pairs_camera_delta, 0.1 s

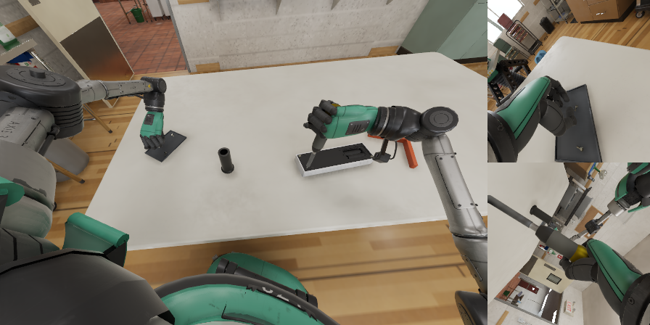R 169 -129 423, -50 -60 63, -85 46 -24, 0, tips 36 65 102, 20 36 71, 6 35 69, -9 32 63, -22 32 59. L -341 -70 656, 4 61 79, 24 -78 58, 4, tips 18 -33 106, 18 -61 107, 6 -43 74, -10 -41 66, -22 -39 60. Base. Head 20 46. Camera 496, -5 -58 -81

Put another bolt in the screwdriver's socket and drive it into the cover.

R: position x=+0 y=+3 z=+2 rotation rx=-0.3 ry=+0.1 rz=-0.1 thumb thumb_x=-2 thumb_y=+4 thumb_z=-2 index index_x=+2 index_y=+8 index_z=-15 middle middle_x=+1 middle_y=+10 middle_z=-12 ring ring_x=-1 ring_y=+12 ring_z=-9 little little_x=+1 little_y=+7 little_z=-11 | L: position x=+0 y=+0 z=+0 grip=-1 thumb thumb_x=+0 thumb_y=+0 thumb_z=+0 index index_x=+0 index_y=+0 index_z=+0 middle middle_x=+0 middle_y=+0 middle_z=+0 ring ring_x=+0 ring_y=+0 ring_z=+0 little little_x=+0 little_y=+0 little_z=+0
